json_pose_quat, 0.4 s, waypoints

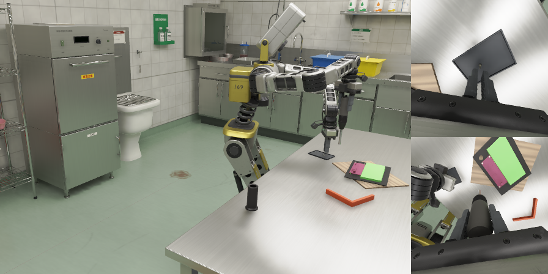R 442 -156 1059, 0 0 -100, 74 -67 0, 37. L 397 -10 797, 0 1 -100, -19 98 1, 9. Base. Camera 254 -1911 1443, -25 92 -31, 96 27 2
{"right": {"position": [0.442, -0.156, 1.059], "rotation": [0.001, -0.913, -0.408, 0.000], "gripper": 0.037}, "left": {"position": [0.397, -0.010, 0.797], "rotation": [0.000, 0.096, -0.995, -0.004], "gripper": 0.009}, "base": [0.000, 0.000, 0.000]}

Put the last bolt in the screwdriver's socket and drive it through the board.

{"right": {"position": [0.442, -0.155, 1.061], "rotation": [0.000, -0.913, -0.408, 0.000], "gripper": 0.028}, "left": {"position": [0.397, -0.010, 0.792], "rotation": [0.004, 0.118, -0.993, 0.000], "gripper": 0.019}}
